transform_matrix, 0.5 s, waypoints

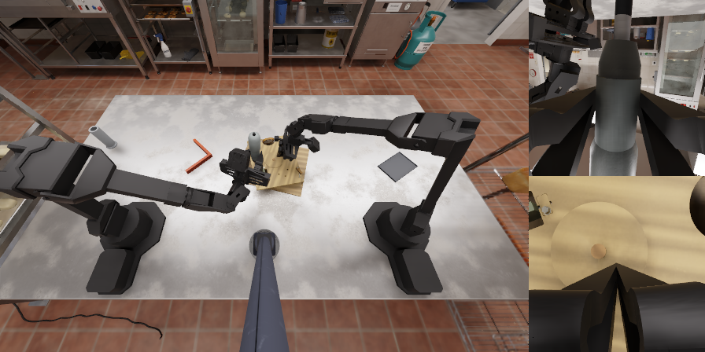R 354 -63 812, 3 34 -94, 100 -9 0, 0. L 258 27 958, 93 -33 -12, 34 94 3, 29. Head 0 60. Camera -93 0 1412, 50 0 -87, 0 -100 0
right matrix: 0.087 0.996 0.032 0.354 0.935 -0.092 0.344 -0.063 0.345 0.000 -0.939 0.812; gripper: 0.000
left matrix: -0.106 0.340 0.934 0.258 0.067 0.940 -0.335 0.027 -0.992 0.028 -0.122 0.958; gripper: 0.029
head: 0.001 1.046

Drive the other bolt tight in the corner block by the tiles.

left matrix: -0.106 0.340 0.934 0.258 0.066 0.940 -0.334 0.027 -0.992 0.026 -0.123 0.958; gripper: 0.019
